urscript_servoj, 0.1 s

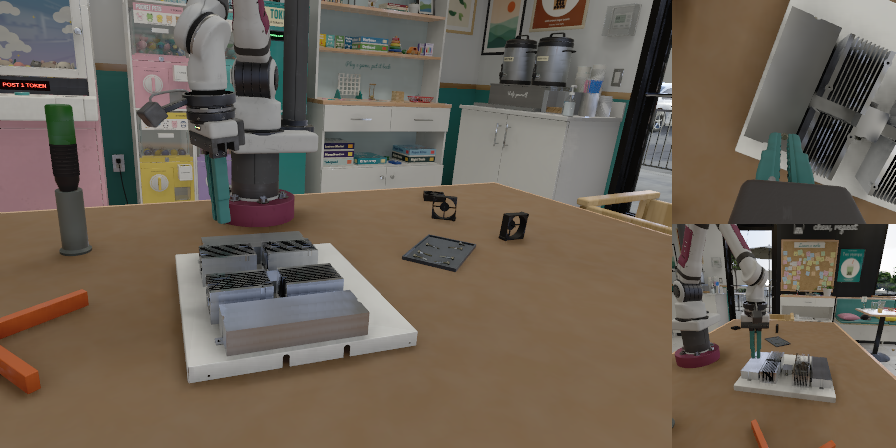R joints 27 24 120 -8 47 -145, 290 -136 99, -4 8 -100, 98 20 -3, 6. Camera 949 -277 298, -85 43 -30, 43 90 5
servoj([0.4794, 0.4262, 2.0918, -0.1314, 0.8219, -2.5245])
rq_move(236)

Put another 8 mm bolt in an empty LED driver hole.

servoj([0.6486, 0.4938, 2.0603, -0.0015, 0.8180, -2.6335])
rq_move(255)
